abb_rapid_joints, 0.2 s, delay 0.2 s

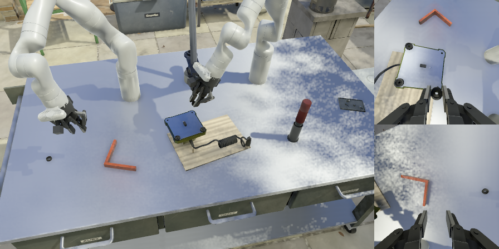R joints -62 32 -41 94 12 68 8, 417 -532 197, -5 20 -98, -19 -96 -18, 36. L joints 32 23 -15 111 -24 31 42, 341 -68 185, 0 -43 -90, -93 -34 16, 22. Camera 1248 -285 1064, -66 13 -74, 20 98 0
T_ROB_R: MoveAbsJ [-62.0,32.4,-41.1,94.1,12.4,68.1,8.4], vmax, fine, tool0;
T_ROB_R: g_MoveTo 36.5;
T_ROB_L: MoveAbsJ [31.8,22.5,-15.0,111.0,-24.2,30.7,42.4], vmax, fine, tool0;
T_ROB_L: g_MoveTo 21.9;

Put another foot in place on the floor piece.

T_ROB_R: MoveAbsJ [-75.7,35.4,-43.6,102.5,18.9,49.2,27.9], vmax, fine, tool0;
T_ROB_L: MoveAbsJ [45.8,25.1,-7.6,113.0,-12.3,24.2,33.0], vmax, fine, tool0;
T_ROB_L: g_MoveTo 16.1;
